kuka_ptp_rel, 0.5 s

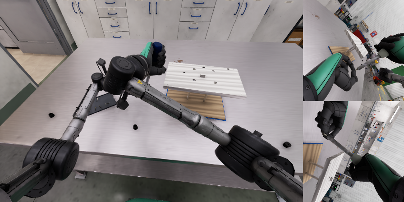R joints 60 -2 -62 99 -33 -109 -14, 542 -5 241, 44 -84 -33, 88 47 -2, 0, tips 35 64 102, 20 38 67, 5 37 67, -10 33 63, -22 31 60. L joints 44 13 -7 59 99 -97 6, 515 80 117, -69 -73 -3, -72 68 13, 0, tips 18 -41 106, 20 -53 107, 7 -45 63, -10 -43 56, -22 -42 51. Torso joints 205. Base. Head 6 39. Camera 159 10 490, 65 8 -75, 11 -99 -2

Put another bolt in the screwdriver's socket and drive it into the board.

R: PTP_REL {A1 -1.42, A2 4.39, A3 -0.53, A4 5.35, A5 2.07, A6 6.63, A7 -0.78}
